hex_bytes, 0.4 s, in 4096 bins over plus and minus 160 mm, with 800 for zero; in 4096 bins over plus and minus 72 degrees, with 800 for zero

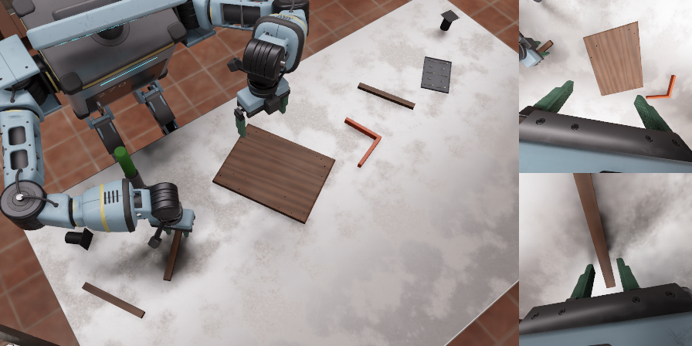R -223 1178 459, -1 100 1, -99 -1 14, 40. L 13 877 632, 0 100 0, 81 0 59, 110. Base. Camera 1961, 1 88 48, 100 -1 0

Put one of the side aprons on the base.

7F97FF855800800800A28800800800800800800000800800800
